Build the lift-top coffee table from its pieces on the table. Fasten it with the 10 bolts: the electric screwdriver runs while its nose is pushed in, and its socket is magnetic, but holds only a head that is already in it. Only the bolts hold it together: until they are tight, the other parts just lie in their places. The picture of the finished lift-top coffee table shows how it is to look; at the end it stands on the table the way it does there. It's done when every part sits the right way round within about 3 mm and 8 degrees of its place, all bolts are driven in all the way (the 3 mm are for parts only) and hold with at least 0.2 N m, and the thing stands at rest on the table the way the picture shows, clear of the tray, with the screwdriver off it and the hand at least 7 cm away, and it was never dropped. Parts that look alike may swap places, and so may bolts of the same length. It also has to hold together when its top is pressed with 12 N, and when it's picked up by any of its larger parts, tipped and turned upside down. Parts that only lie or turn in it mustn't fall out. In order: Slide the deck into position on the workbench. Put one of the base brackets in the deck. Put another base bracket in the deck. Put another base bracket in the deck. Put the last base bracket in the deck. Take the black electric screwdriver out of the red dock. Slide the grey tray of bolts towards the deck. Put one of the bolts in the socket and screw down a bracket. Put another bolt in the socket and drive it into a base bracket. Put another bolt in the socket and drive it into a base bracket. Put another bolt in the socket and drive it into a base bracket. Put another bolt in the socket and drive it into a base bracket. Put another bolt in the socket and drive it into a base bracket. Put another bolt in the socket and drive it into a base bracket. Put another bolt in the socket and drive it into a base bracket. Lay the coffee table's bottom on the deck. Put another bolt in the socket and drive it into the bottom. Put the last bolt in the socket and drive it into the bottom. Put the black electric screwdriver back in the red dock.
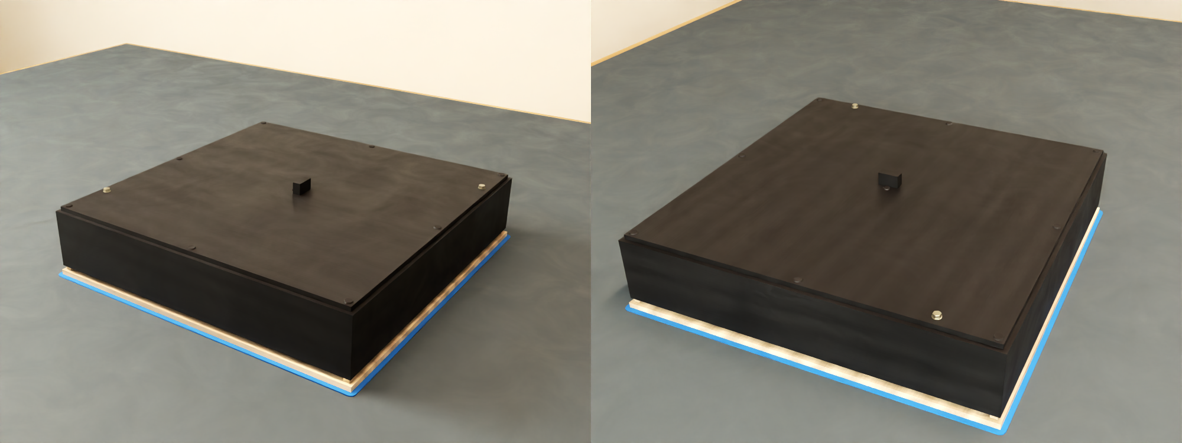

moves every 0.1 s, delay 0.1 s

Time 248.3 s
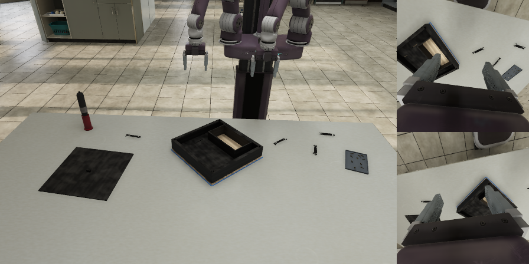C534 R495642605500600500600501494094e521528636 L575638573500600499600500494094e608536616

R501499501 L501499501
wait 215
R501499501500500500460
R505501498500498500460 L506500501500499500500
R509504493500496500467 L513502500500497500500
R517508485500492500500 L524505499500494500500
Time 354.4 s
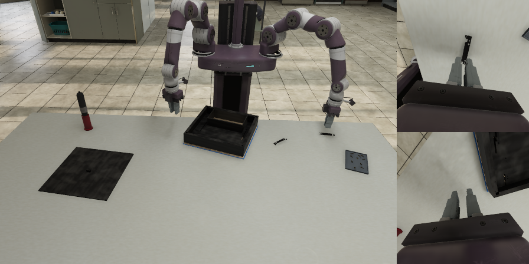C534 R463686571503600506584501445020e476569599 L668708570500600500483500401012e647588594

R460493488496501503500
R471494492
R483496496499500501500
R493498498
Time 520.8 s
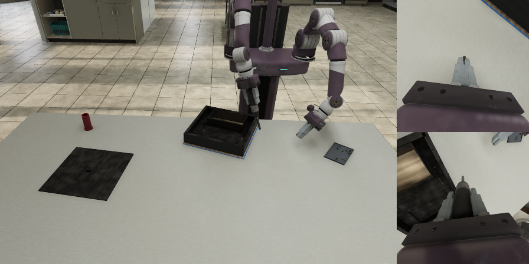C534 R567663554532593483576464446035e549558610 L620704544437577487489508599002e653598583

R555495503501500488500 L485499509492508506500
R546495504502499490500 L493501505497504503500
R532497504502499493500
R518497503500500495500
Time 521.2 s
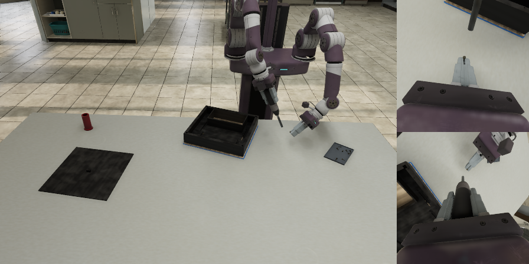C534 R588663554545588486571455446034e556560609 L614704547431571487499517599002e652601585

R507497503
R502497502500500499500
hold
hold
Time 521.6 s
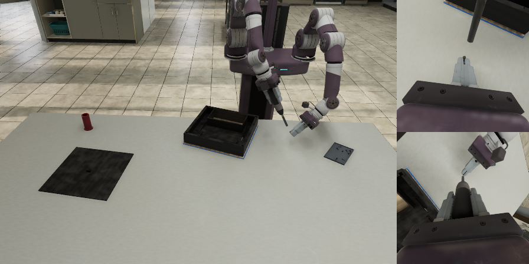C534 R591662555547587486570453445035e557561609 L614704547431571487499517599002e652601585

hold
hold
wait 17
L499497502
L496494503
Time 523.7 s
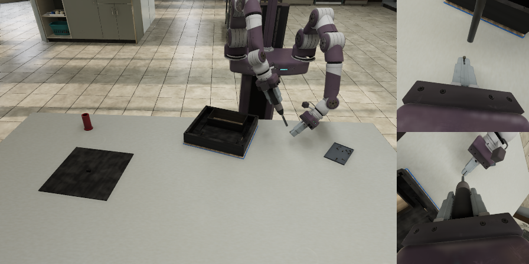C534 R591663555547587486569453445035e557561609 L614704547431571487499517599002e652601585

L494490503
L492488504
L491487504
L492488503
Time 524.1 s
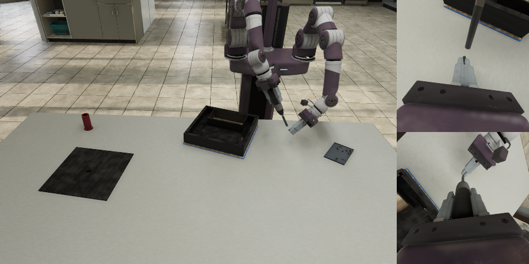C534 R591663555547587486570453445035e557561609 L612701548431571487499517599002e651598586

L494491503
L497493502
hold
hold
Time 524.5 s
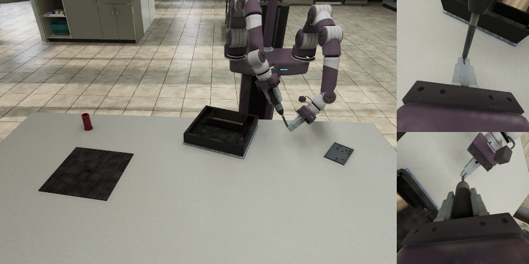C534 R591663555547587486569453445035e557561609 L610698549431571487499517599002e649595587

hold
hold
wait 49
R499499501497496500500
R499499501494489501500
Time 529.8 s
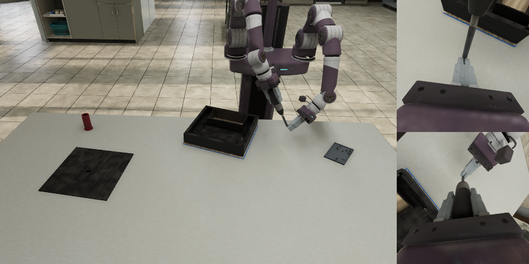C534 R591663555547587486571453447035e557561609 L610697549431571487499517599002e649594587

R499499501491484502500
R499499501491483503500
R499499501491483503500
R500499500491484503500
